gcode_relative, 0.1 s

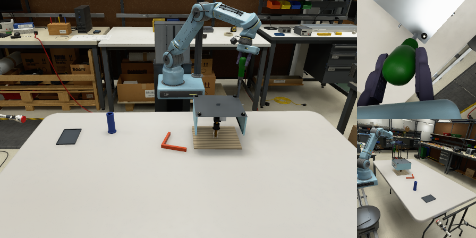R 553 325 392, 30 -25 -92, -65 -76 0, 34. Base. Camera 1881 -39 811, -87 4 -49, 4 100 1

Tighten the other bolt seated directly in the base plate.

G91 G1 X0.0 Y0.0 Z-1.0 A0.0 B0.0 C0.0 S0.4
